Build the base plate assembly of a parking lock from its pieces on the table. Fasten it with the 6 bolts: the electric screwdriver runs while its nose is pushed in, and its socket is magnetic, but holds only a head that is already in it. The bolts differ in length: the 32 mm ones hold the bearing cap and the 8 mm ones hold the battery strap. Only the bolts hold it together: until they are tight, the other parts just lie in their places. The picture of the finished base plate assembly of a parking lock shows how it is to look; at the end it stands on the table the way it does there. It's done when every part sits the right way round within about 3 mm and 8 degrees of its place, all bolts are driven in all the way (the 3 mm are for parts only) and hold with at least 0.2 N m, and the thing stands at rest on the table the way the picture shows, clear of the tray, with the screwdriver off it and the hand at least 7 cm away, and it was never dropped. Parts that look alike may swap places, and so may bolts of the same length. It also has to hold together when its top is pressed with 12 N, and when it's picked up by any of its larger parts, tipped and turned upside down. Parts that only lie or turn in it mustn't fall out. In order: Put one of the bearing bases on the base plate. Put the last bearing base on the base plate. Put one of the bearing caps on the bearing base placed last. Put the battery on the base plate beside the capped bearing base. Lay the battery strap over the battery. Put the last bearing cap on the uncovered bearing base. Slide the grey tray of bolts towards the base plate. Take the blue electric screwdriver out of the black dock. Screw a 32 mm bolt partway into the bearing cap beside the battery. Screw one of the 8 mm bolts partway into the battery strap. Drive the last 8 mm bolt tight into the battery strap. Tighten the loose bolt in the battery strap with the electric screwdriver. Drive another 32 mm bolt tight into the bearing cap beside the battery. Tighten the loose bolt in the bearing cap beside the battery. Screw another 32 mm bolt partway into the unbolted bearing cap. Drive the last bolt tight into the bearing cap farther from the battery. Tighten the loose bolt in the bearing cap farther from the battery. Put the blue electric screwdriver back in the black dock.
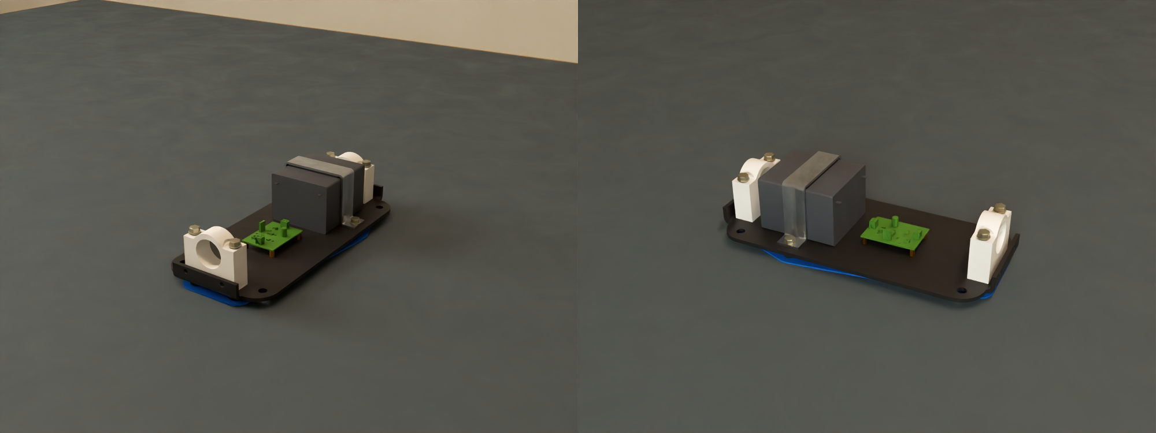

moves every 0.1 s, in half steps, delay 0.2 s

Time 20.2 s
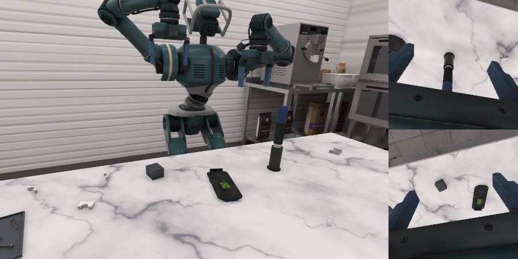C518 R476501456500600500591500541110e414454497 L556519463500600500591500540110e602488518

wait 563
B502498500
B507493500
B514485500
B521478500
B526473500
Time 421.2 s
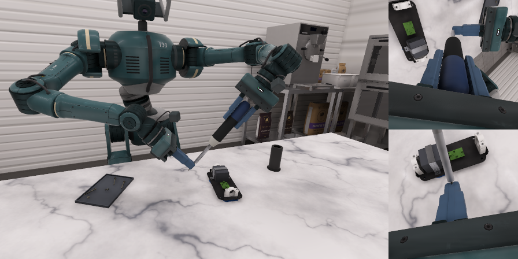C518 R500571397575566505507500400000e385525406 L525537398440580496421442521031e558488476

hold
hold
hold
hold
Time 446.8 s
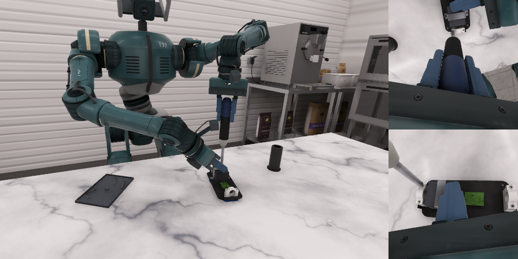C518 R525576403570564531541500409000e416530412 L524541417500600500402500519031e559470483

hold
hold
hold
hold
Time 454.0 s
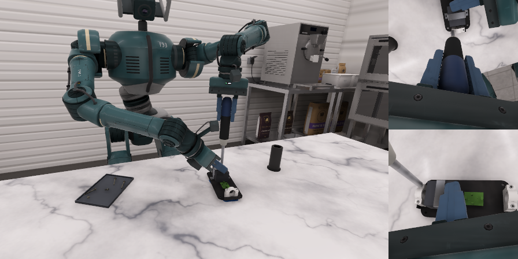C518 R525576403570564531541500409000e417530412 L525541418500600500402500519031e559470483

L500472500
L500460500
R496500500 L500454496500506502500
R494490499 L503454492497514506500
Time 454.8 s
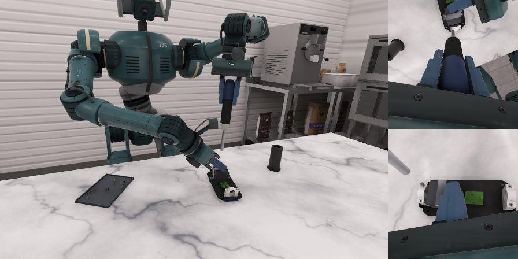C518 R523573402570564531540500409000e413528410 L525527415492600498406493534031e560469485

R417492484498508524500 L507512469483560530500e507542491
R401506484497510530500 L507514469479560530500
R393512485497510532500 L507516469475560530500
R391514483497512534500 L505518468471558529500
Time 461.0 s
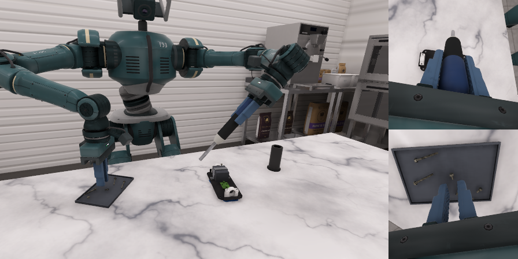C518 R437583388501600500498500400014e366508405 L529536399438578496489496599031e559493476

R500516500
R500512500
R500508502
hold
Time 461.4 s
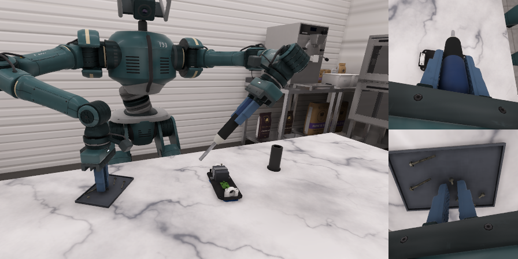C518 R437586388501600500497500400014e366509405 L529536399438578496489496599031e559493476

hold
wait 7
R500500500500500500486
hold
hold
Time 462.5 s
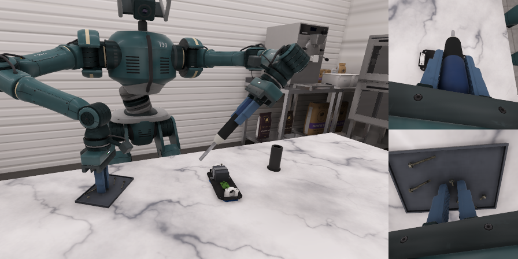C518 R437587388501600500498500400014e367510405 L529536399438578496489496599031e559493476

hold
hold
hold
hold
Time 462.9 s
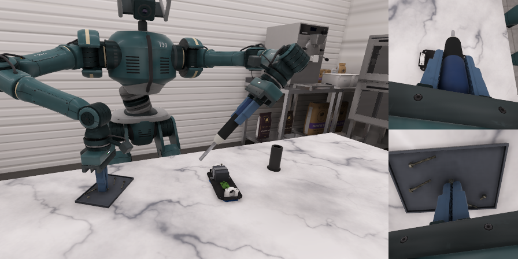C518 R437587388501600500498500400001e367510405 L529536399438578496489496599031e559493476

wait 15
R500498500
R500492500
R502480500
R510468501500500498500
R524462502501500492500
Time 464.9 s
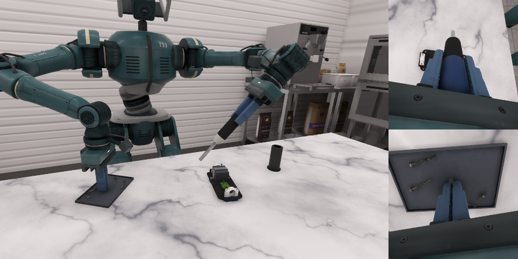C518 R437586388501600500498500400001e366510405 L529536399438578496489496599031e559493476

R548464507502498484500
R571468511502496478500
R591472515501496474500e531500491
R601474516501496470500
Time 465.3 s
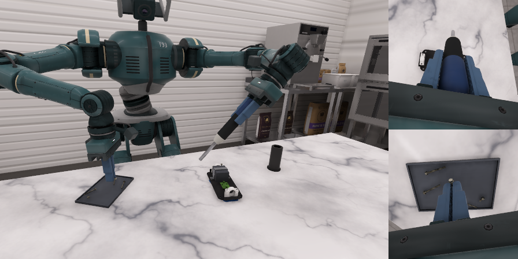C518 R447577389512599501499501400001e369508404 L529536399438578496489496599031e559493476

R603474517501496466500
R601474516501496466500
R601472516499494468500
R601474518499494468500
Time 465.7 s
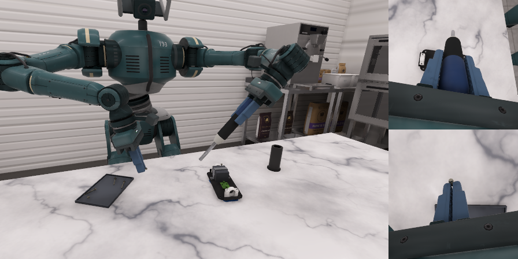C518 R467572392532595502502502400001e375509403 L529536399438578496489496599031e559493476

R595476516501496470500e541514496
R585482513501498474500
R569492509500498480500
R550506507499498486500
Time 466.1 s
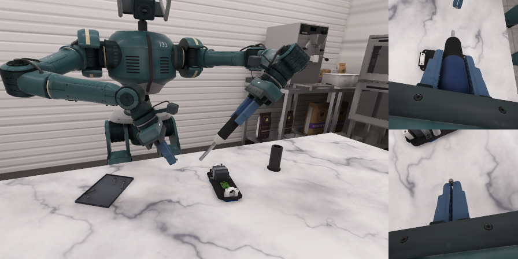C518 R488567395552585504506501400001e384513402 L529536399438578496489496599031e559493476

R532518503
R520522500
R512516501
R506510503
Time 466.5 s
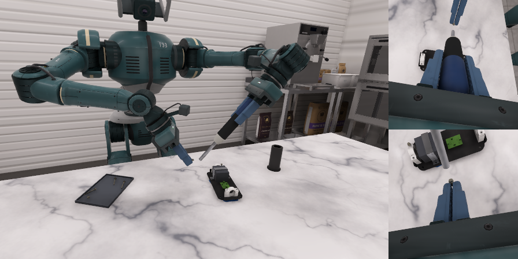C518 R498569397559580505507500400001e391516402 L529536399438578496489497599031e559493476

hold
hold
hold
hold
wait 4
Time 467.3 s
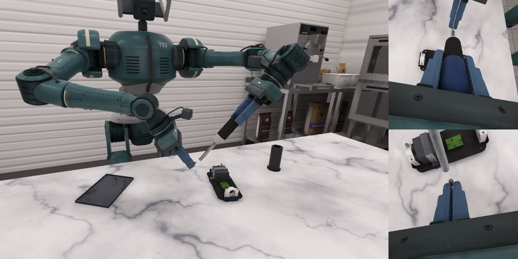C518 R499571397559580505507500400001e393518403 L529536399438578496489496599031e559493476

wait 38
L492500497
L484500496
R500500500 L486502497
R500498500 L494504499
L496504500
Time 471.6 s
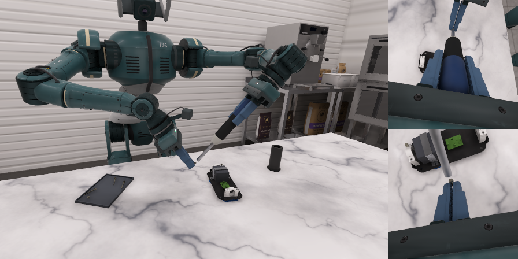C518 R499571397559580505507500400001e393518403 L527536399438578496489496599031e559493476

L496502500
L498502500
hold
L500500500
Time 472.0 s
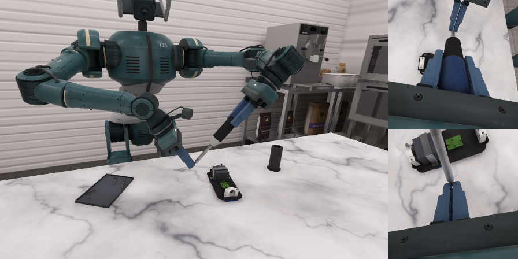C518 R499570397559580505507500400001e393518403 L526538398438578496489497599031e558494475

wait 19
L498500502
L498500502510486501500
L498500500536454504500
L498500500558426504500
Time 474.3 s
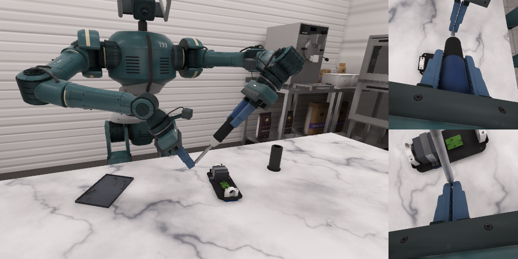C518 R499571397559581505507500400001e393518403 L526538398438578496489497599031e558494476

L500498500566416505500e498478500
Re500498500 L500498500568414505500
L500498500568414505500e498480500
L500496500556428504500
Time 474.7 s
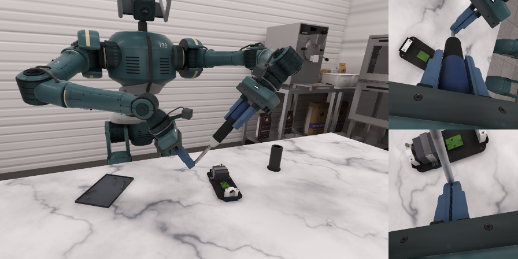C518 R499571397559580505507500400001e393518402 L525538398438578495446462575031e559492476

L500502502532462503500
hold
hold
hold
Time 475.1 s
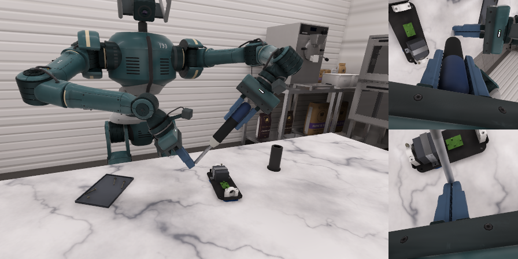C518 R500570397559580505507500400001e393518402 L525538398439579495422441521031e558488476

hold
hold
hold
hold
hold
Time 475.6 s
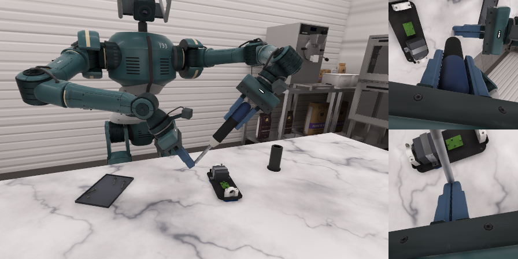C518 R500570397559580505507500400001e393518402 L525538398439579495422441521031e558488476

hold
hold
hold
hold
hold
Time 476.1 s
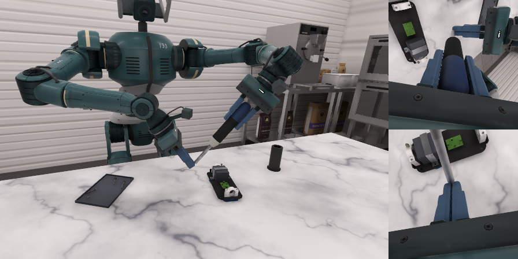C518 R499570397559580505507500400001e393518402 L525538398439579495422441521031e558488476

hold
hold
hold
hold
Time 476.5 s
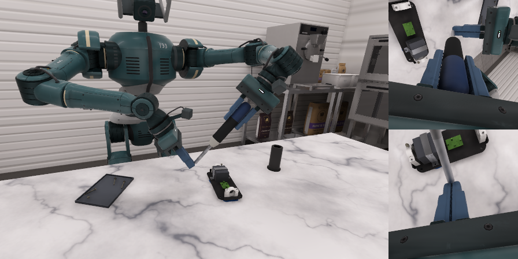C518 R499570397559580505507500400001e393518402 L525538398439579495422441521031e558488476

hold
hold
hold
hold
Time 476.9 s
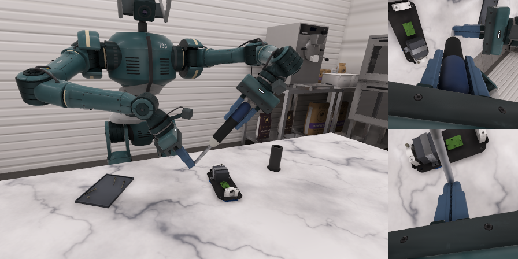C518 R499570397559580505507500400001e393518402 L525538398439579495422441521031e558488476

hold
hold
hold
hold
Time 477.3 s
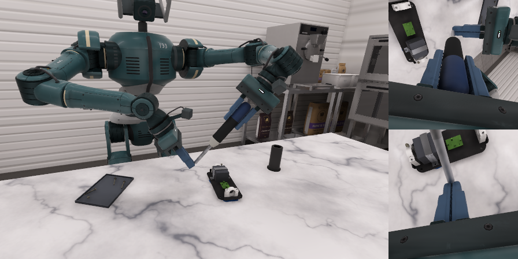C518 R499570397559580505507500400001e393518402 L525538398439579495422441521031e558488476

hold
hold
hold
hold
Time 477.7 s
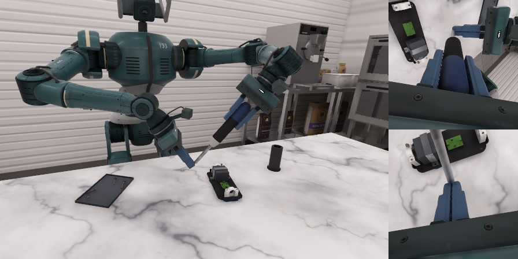C518 R499570397559580505507500400001e393518402 L525538398439579495422441521031e558488476

hold
hold
hold
hold
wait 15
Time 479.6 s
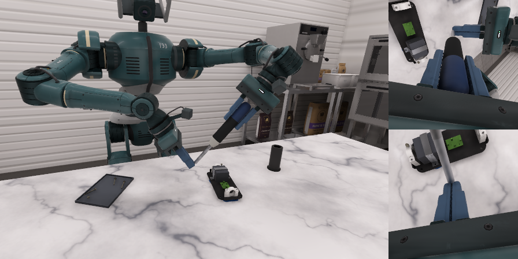C518 R499570397559580505507500400001e393518402 L525538398439579495422441521031e558488476

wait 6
L498500500
R500502500500500500514
R502502500500500500511 L498500502
hold
hold
